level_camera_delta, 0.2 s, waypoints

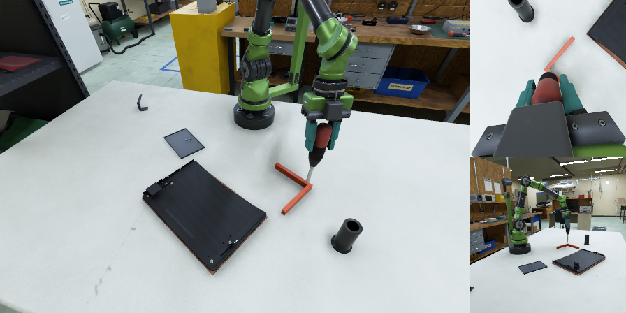R 199 364 423, 1 97 -24, -100 -1 -7, 41. Camera 542, -2 69 73, 100 2 0

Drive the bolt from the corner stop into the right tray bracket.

R500484500500500500490
